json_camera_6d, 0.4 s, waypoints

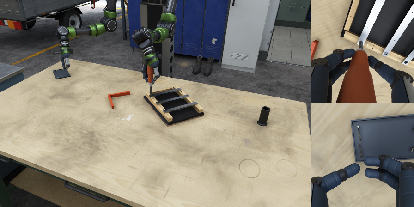R -604 -236 1723, -9 89 44, -48 -43 76, 6, tips 0 -12 130, 12 11 131, -12 11 131. L -22 -126 1363, 0 85 52, 70 38 -60, 19, tips 0 16 144, 12 -21 146, -12 -19 146. Base. Camera 764, 0 -85 -53
{"right": {"position": [-0.604, -0.236, 1.723], "rotation": [-0.871, 0.139, -0.471, -0.482, -0.427, 0.765], "gripper": 0.006, "thumb": [0.000, -0.012, 0.130], "index": [0.012, 0.011, 0.131], "middle": [-0.012, 0.011, 0.131]}, "left": {"position": [-0.022, -0.126, 1.363], "rotation": [0.712, -0.365, 0.599, 0.702, 0.377, -0.605], "gripper": 0.019, "thumb": [0.000, 0.016, 0.144], "index": [0.012, -0.021, 0.146], "middle": [-0.012, -0.019, 0.146]}, "base": [0.000, 0.000, 0.000]}

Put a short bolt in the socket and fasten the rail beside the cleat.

{"right": {"position": [-0.607, -0.225, 1.726], "rotation": [-0.870, 0.139, -0.473, -0.483, -0.429, 0.763], "gripper": 0.006, "thumb": [0.000, -0.012, 0.129], "index": [0.012, 0.011, 0.131], "middle": [-0.012, 0.011, 0.130]}, "left": {"position": [-0.022, -0.116, 1.372], "rotation": [0.712, -0.363, 0.601, 0.702, 0.379, -0.603], "gripper": 0.004, "thumb": [0.000, -0.004, 0.135], "index": [0.012, -0.003, 0.140], "middle": [-0.012, -0.003, 0.140]}, "base": [0.000, 0.000, 0.000]}
